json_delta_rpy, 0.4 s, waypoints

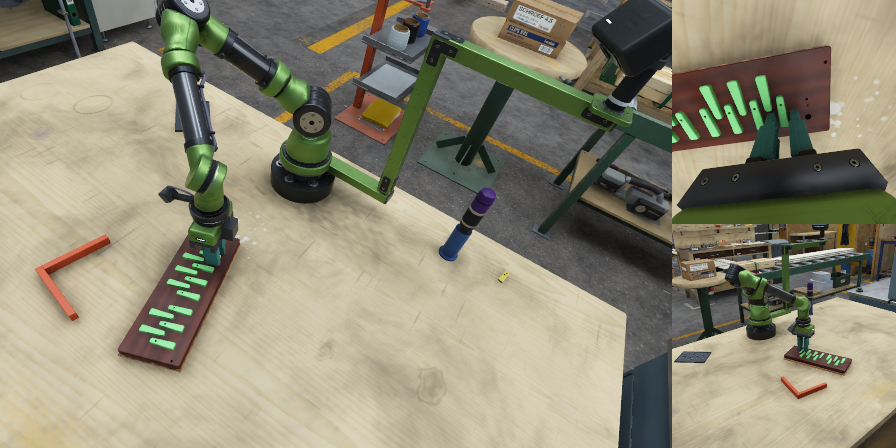R 335 16 796, -1 1 -100, -92 -38 0, 19. Camera 654 378 1460, -62 -24 -74, -53 83 18

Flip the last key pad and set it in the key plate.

{"arm": {"position": {"x": -3.2, "y": 34.7, "z": 17.0}, "rotation": {"roll": 1.1, "pitch": 0.6, "yaw": 2.9}, "grip": 0.32}}
